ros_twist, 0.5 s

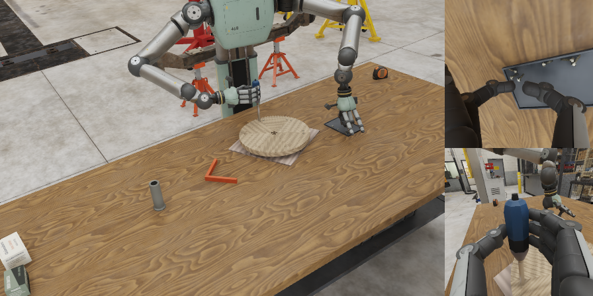R 419 -65 962, 3 100 -1, 100 -3 1, 25, tips 0 -23 145, 23 20 147, 0 19 146, -23 19 146. L 618 279 787, 21 0 -98, -98 6 -21, 8, tips 0 14 129, 23 -100 131, 0 -12 131, -23 -102 129. Base. Camera 2112 -591 1801, -83 17 -53, 27 96 -11

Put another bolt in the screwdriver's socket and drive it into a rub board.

right_twist: {linear: {x: -0.001, y: 0.001, z: -0.008}, angular: {x: 0.00, y: 0.00, z: 0.00}}
right_gripper: {position: 0.010}
right_thumb: {thumb_x: 0.000, thumb_y: 0.000, thumb_z: 0.000}
right_index: {index_x: 0.000, index_y: 0.000, index_z: 0.000}
right_middle: {middle_x: 0.000, middle_y: 0.000, middle_z: 0.000}
right_ring: {ring_x: 0.000, ring_y: 0.000, ring_z: 0.000}
left_twist: {linear: {x: 0.000, y: 0.000, z: 0.000}, angular: {x: 0.00, y: 0.00, z: 0.00}}
left_gripper: {position: 0.009}
left_thumb: {thumb_x: 0.000, thumb_y: 0.000, thumb_z: 0.000}
left_index: {index_x: 0.000, index_y: 0.000, index_z: 0.000}
left_middle: {middle_x: 0.000, middle_y: 0.000, middle_z: 0.000}
left_ring: {ring_x: 0.000, ring_y: 0.000, ring_z: 0.000}
cmd_vel: {linear: {x: 0.000, y: 0.000}, angular: {z: 0.000}}
